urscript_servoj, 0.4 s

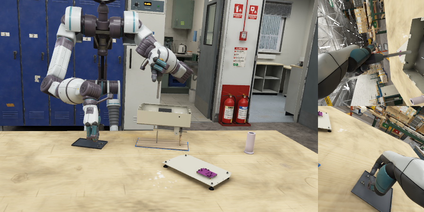R joints 52 12 -39 80 8 -70 50, 822 -15 31, 2 14 -99, 98 -17 0, 0, tips 24 46 133, 27 70 135, 9 54 93. L joints 59 42 -39 112 -6 -77 -7, 811 338 366, 48 78 -41, -87 47 -12, 0, tips 85 -118 98, 31 -43 87, 7 -47 76. Torso joints 518. Base. Camera 2123 26 532, -95 19 -24, 18 98 6
servoj([0.9035, 0.2054, -0.6763, 1.4042, 0.1347, -1.2304, 0.8701]) # right
rq_move(255) # right
set_thumb([0.024, 0.046, 0.133]) # right
set_index([0.027, 0.070, 0.135]) # right
set_middle([0.009, 0.054, 0.093]) # right
servoj([1.0271, 0.7375, -0.6854, 1.9564, -0.1088, -1.3436, -0.1303]) # left
rq_move(255) # left
set_thumb([0.085, -0.118, 0.098]) # left
set_index([0.031, -0.043, 0.087]) # left
set_middle([0.007, -0.047, 0.076]) # left
set_torso([0.518])
set_base([0.000, 0.000, 0.0000])

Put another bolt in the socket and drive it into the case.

servoj([0.8600, 0.0648, -0.6579, 1.3720, -0.2182, -1.4996, 1.3235]) # right
servoj([1.0716, 0.7497, -0.7319, 1.9563, 0.1112, -1.0493, -0.2692]) # left
set_thumb([0.083, -0.117, 0.099]) # left
set_index([0.032, -0.043, 0.081]) # left
set_middle([0.007, -0.050, 0.071]) # left
